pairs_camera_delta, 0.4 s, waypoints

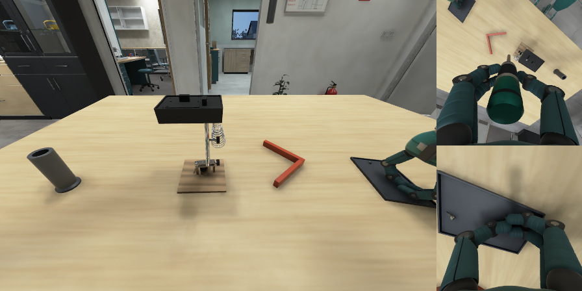R 436 103 347, 1 82 57, 23 55 -80, 0, tips 0 -5 128, 12 4 129, -12 4 129. L 75 -297 134, 1 82 57, -86 30 -41, 25, tips 0 20 145, 12 -21 146, -12 -22 146. Base. Head 0 35. Camera 285, 0 -82 -57

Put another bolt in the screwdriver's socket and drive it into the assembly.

R: position x=+0 y=+2 z=+1 rotation rx=-0.1 ry=+0.0 rz=+0.0 thumb thumb_x=+0 thumb_y=+2 thumb_z=-1 index index_x=+0 index_y=-1 index_z=+0 middle middle_x=+0 middle_y=-1 middle_z=+0 | L: position x=+0 y=+0 z=+0 grip=-15 thumb thumb_x=+0 thumb_y=-22 thumb_z=-10 index index_x=+0 index_y=+18 index_z=-6 middle middle_x=+0 middle_y=+21 middle_z=-8 | base forward=+0 left=+0 turn_left=+0.0
